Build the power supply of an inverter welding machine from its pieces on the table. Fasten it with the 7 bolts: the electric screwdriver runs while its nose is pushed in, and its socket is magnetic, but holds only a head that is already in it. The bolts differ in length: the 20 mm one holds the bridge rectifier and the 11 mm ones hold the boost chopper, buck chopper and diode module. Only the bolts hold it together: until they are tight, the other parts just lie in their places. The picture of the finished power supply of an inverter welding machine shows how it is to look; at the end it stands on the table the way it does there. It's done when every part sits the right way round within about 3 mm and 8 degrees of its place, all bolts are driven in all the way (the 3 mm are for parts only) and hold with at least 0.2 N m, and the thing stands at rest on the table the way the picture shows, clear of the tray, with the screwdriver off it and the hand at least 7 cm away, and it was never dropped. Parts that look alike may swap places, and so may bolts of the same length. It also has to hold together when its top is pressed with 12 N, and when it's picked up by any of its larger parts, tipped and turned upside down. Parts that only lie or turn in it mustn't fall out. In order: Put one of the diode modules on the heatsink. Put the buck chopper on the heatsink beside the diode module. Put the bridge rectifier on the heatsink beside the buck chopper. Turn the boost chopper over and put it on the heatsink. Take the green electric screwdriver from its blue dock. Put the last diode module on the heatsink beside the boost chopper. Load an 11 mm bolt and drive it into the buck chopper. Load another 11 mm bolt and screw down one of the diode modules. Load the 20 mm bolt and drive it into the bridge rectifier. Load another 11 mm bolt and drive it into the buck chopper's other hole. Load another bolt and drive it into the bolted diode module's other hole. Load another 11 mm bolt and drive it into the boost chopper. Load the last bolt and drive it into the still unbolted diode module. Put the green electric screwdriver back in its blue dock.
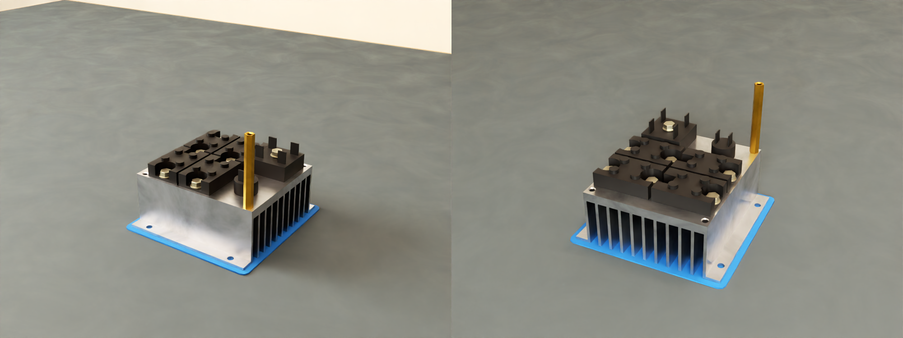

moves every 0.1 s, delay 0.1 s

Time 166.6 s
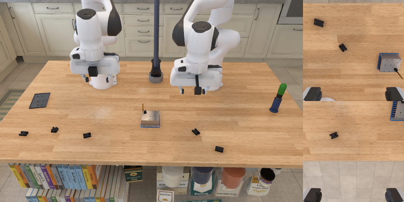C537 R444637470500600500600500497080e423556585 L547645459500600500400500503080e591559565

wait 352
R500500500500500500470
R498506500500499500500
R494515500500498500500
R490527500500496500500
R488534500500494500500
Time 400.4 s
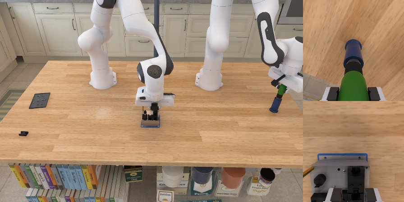C537 R506701502501597526600500496028e460572564 L682685519500600501453499588035e613557574

R461480491496500500500
R455487491496500501500
R452492491496501501500
R450496492497501501500
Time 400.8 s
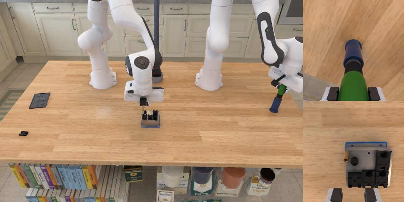C537 R490693499501598519600500496028e448564568 L682685519500600501453499588035e613557574

R450498493497501501500
R451500492
R451501491498500500500
R450502490498501500500
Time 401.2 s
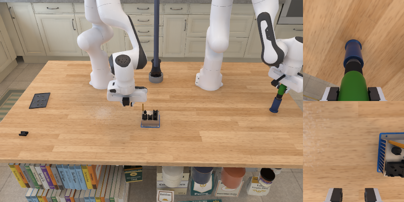C537 R466692495501599515600500495028e436561569 L682685519500600501453499588035e613557574

R450501491498501501500
R450501491498501501500
R449501491497501501500
R449501491
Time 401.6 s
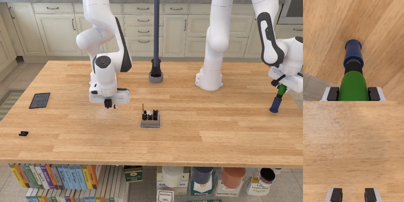C537 R448692492501599512600500494028e431560569 L682685519500600501453499588035e613557574

R450502491498501500500
R451503490e498502493
R450504491498501501500
R450504491
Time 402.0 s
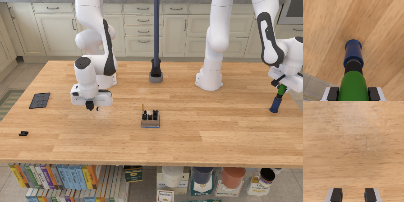C537 R426693488501600509600499493028e428560567 L682685519500600500453499588035e613557574

R450504491498501501500
R451504492
R450504493498501501500
R448504492
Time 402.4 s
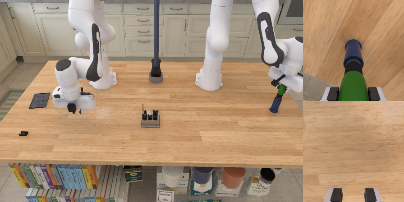C537 R405694485501600507600500492028e427562562 L682685519500600501453499588035e613557574

R447504490498501500500
R448504490498501500500
R449505491e496513477
R451505490499501501500
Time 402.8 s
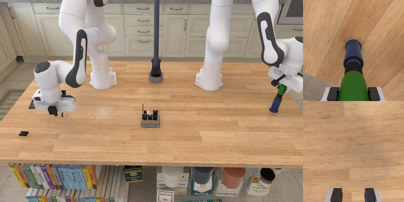C537 R380696481501600504600499491028e424567551 L682685519500600500453499588035e613557574

R452504490498501501500
R452504491
R453506492498501501500
R454507493
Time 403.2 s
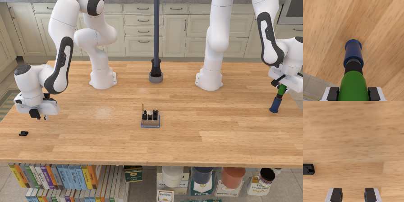C537 R359698477500600503600500491028e418573542 L682685519500600501453499588035e613557574

R455507493498501500500
R458509493
R464513494
R475514495499501501500
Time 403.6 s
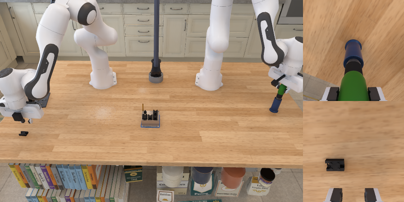C537 R341702475501600501599499490028e410581535 L682685519500600501453499588035e613557574

R485514497
R494510498
R498505500
R500500499499500500500
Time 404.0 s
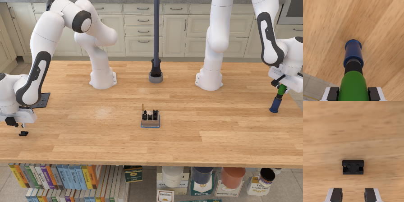C537 R335707474500600501599500489028e407585532 L682685519500600501453499588035e613557574

hold
hold
hold
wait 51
R500502500
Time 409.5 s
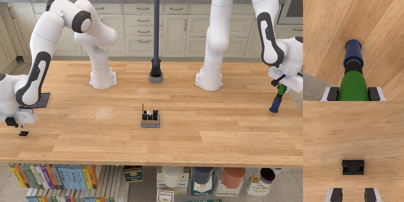C537 R335707473500600500599500489028e407585532 L682685519500600501453499588035e613557574

R500507500e502505495
R500513500
R500517500
R499518501
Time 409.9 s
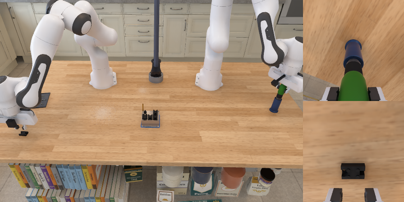C537 R335712473500600500599500489028e407588530 L682685519500600501453499588035e613557574

R499516501
R500513500
R500508500
R501505500
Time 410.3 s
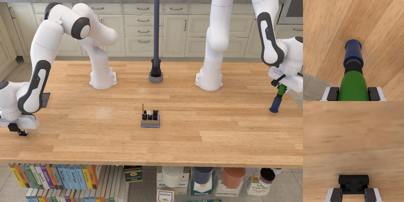C537 R335718474500600500599500489028e405591527 L682685519500600501453499588035e613557574

R501502500
R501501500
hold
hold
hold
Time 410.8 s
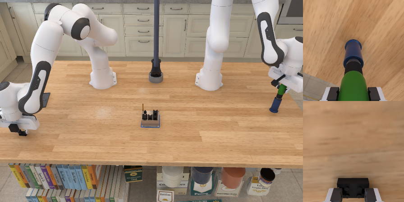C537 R335718474500600500599500489028e405591527 L682685519500600501453499588035e613557574

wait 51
R500500500
hold
R500499500
hold
hold
hold
hold
hold
hold
hold
hold
hold
hold
R501500500
hold
hold
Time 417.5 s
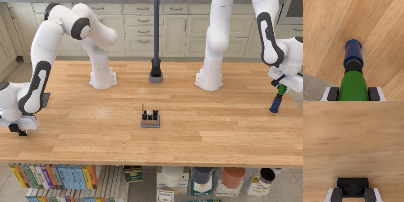C537 R335718474500600500599500489028e405591527 L682685519500600501453499588035e613557574

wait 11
R500500500500500500486
hold
hold
hold
hold
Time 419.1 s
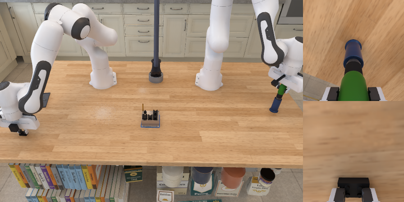C537 R335718474500600500599500489021e405591527 L682685519500600501453499588035e613557574

hold
hold
R500500500500500500490
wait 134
R500499500
R501494500
R503488499
R512483497500502500500
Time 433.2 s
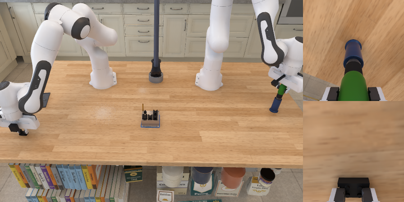C537 R335717474500600500599500489021e406590528 L682685519500600501453499588035e613557574

R521482496500504500500
R534483494500505500500
R544486494501506500500
R551488494501507500500
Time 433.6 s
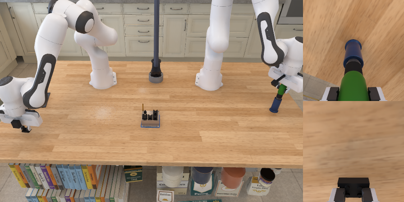C537 R346709472500600499598500483021e414582533 L682685519500600501453499588035e613557574

R554490496501508500500e530486512
R555492499501508500500
R554492502501507500500
R551492502500507500500
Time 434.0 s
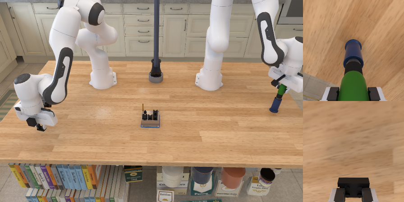C537 R369705470500600500596500471021e426576539 L682685519500600501453499588035e613557574

R550493500500507500500 L500500499499500500500
R550494501501507499500
R550494503501507499500
R551493505500507500500e518491518
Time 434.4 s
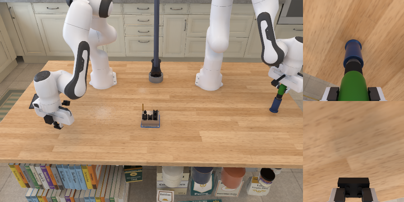C537 R390702471500600500592500460021e433572546 L682685519500600501453499588035e613557574

R552492507500508500500
R552492508500508500500
R552493508501508500500 L500500499
R552494508501507500500
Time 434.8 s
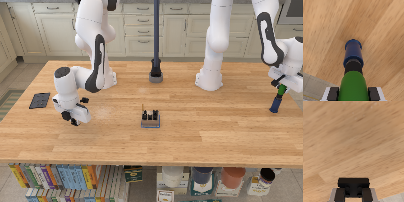C537 R412698474500600500586500449021e439568555 L682685519500600501453499588035e613557574

R551494507500507499500
R551494509500508499500
R551494511500509500500e511496517
R551495513500509500500
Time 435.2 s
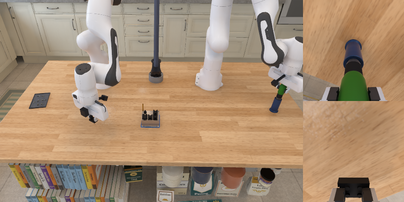C537 R434696477500600500579500439021e443565562 L682685519500600501453499588035e613557574

R550497515500510500500
R549497516501510499500 L500500499
R550496516501510499500
R550495517500511500500
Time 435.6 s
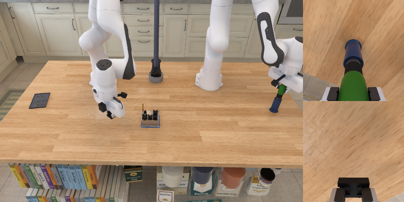C537 R456694483500600501569501427021e447564568 L682685519500600501453499588035e613557574

R550495518500513500500
R549497518500514500500e513501514
R549498518500515499500
R549500521500518500500
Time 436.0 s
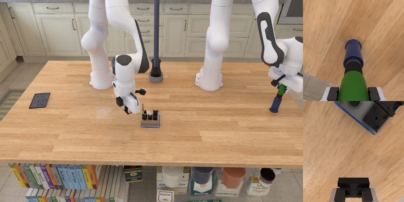C537 R477693490500600500552501415021e452564573 L682685519500600501453499588035e613557574

R546502523500521500500
R541506524500524500500
R533512521500526499500
R522518517501524499500
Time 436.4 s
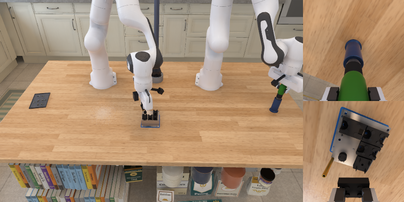C537 R496694500499600501521501402021e460567579 L682685519500600501453499588035e613557574

R512521511501519500500
R505519505500512500500e519512502
R502515502500505499500
R501509500
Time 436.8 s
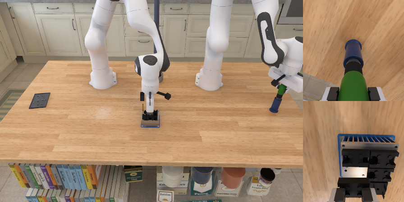C537 R501703504500600501497501400021e468572580 L682685519500600500453499588035e613557574

R500503499500500500500
hold
hold
hold
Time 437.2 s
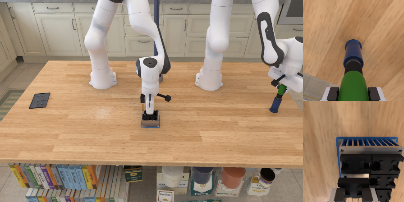C537 R501704504500600501496501400021e468572579 L682685519500600501453499588035e613557574

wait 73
R500501499
R500502499
R500504499
R501505500
R500505500
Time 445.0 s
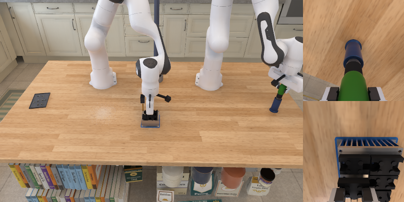C537 R501705503500600501496501400021e469573579 L682685519500600500453499588035e613557574

R500505500
R500505499
R500504500
R499503500
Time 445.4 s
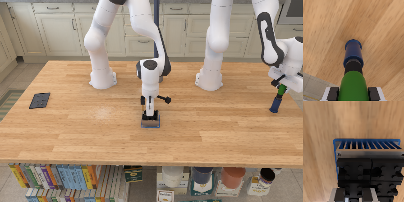C537 R501707503500600501496501400021e471575578 L682685519500600500453499588035e613557574

R500502500
R500502500
R501502500
R501503500
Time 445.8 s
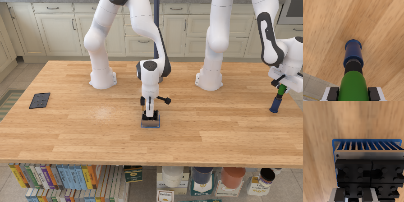C537 R501708503500600501496501400021e471575578 L682685519500600501453499588035e613557574

hold
hold
R500502500
hold
R500501500
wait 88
R500500500
hold
R500499500
hold
R500499500
hold
hold
hold
hold
hold
hold
hold
hold
hold
hold
hold
hold
hold
hold
hold
hold
hold
hold
hold
hold
hold
hold
hold
hold
hold
hold
hold
hold
hold
hold
hold
hold
hold
hold
hold
hold
hold
hold
hold
hold
hold
hold
hold
hold
hold
R500501500
hold
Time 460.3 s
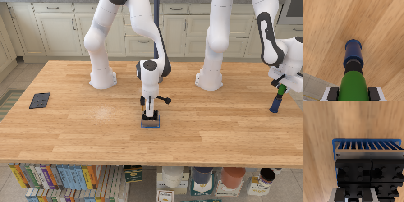C537 R501708503500600501496501400021e471575578 L682685519500600501453499588035e613557574

R500502500
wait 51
R501500500
hold
hold
hold
hold
hold
hold
hold
hold
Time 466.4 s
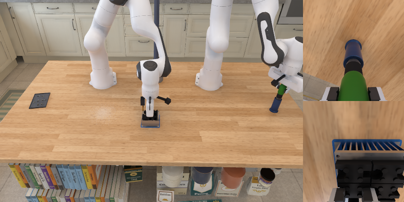C537 R501708503500600501496501400021e471575578 L682685519500600501453499588035e613557574

hold
hold
hold
hold
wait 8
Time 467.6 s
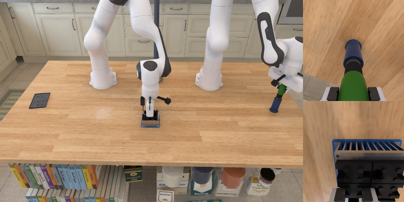C537 R501708503500600501496501400021e471575578 L682685519500600501453499588035e613557574

hold
hold
hold
hold
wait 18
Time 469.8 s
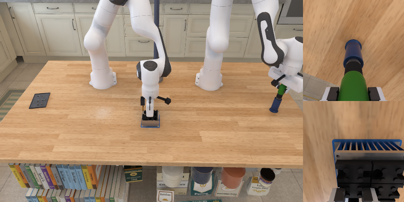C537 R501708503500600501496501400021e471575578 L682685519500600501453499588035e613557574

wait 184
R500500500500500500514
R500500500500500500505
hold
hold
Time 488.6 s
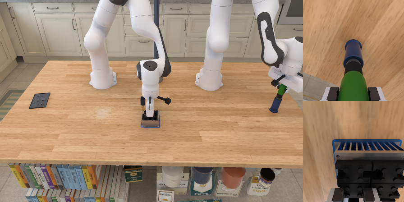C537 R501708503500600501496501400035e471575578 L682685519500600501453499588035e613557574

hold
hold
R500500501
hold
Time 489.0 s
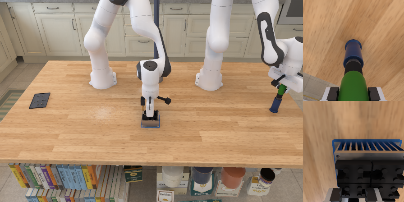C537 R501708503500600501496501400026e471575578 L682685519500600501453499588035e613557574

hold
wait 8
R500498500
R499494500
R499486499500502500500
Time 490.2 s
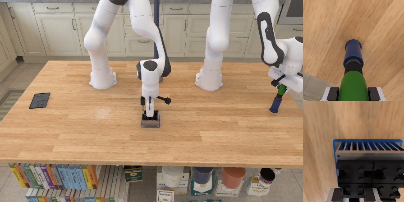C537 R501707503500600501496501400026e470574578 L682685519500600501453499588035e613557574

R498479497500505500485
R494472494500510500500e486487512
R487467493500516500500e486488519
R477468494500519500500e488489523
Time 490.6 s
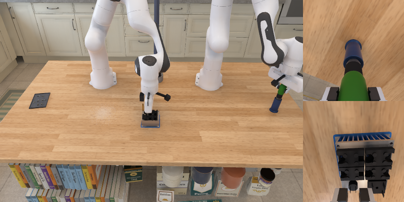C537 R499698502500600501486501401011e464569583 L682685519500600501453499588035e613557574

R466475495500521501500e497495528
R457483496500520501500e503500527
R453490498500517501500e505502523
R450495499500515501500e510507520
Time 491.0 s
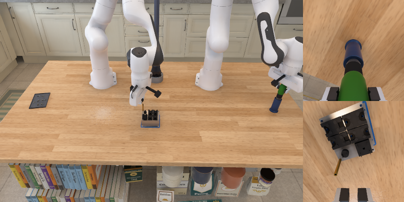C537 R486688500501600501461501408011e463567591 L682685519500600501453499588035e613557574

R449498499500513501500e519514520
R447498497500511501500e522516514
R447499495500510501500
R447501493500509501500
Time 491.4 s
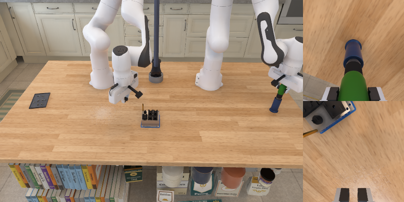C537 R465687500501600501443501418011e469571598 L682685519500600501453499588035e613557574

R448504493500508501500
R449504493500508501500
R449503492500508500500
R450504494499507500500
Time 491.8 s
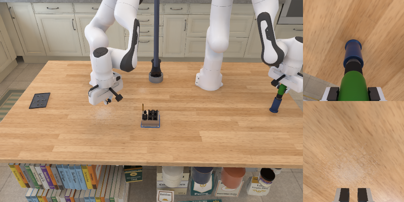C537 R440688497500600501432501426011e467570588 L682685519500600500453499588035e613557574

R450506499499507501500
R451506504500506501500
R450505508500506500500
R449505509500506500500
